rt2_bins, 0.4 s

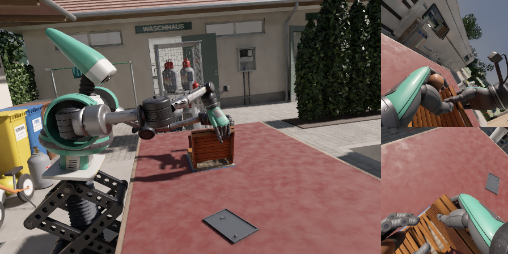R 636 -10 167, 5 47 -88, 36 -83 -42, 0, tips 25 48 123, 19 71 123, 2 53 127, -13 55 121, -28 102 103. L 664 49 206, -22 -97 -2, -98 22 1, 38, tips 12 -10 125, 21 -63 126, 4 -63 125, -13 -63 121, -28 -65 109. Base. Camera 359 -1144 481, 12 97 -22, 99 -14 -9

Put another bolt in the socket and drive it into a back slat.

0 128 128 128 128 128 128 255 128 128 128 128 128 128 128 128 127 128 127 127 128 128 128 128 128 128 128 128 128 193 128 128 128 128 128 128 128 128 128 128 128 128 128 128 128 128 128 128
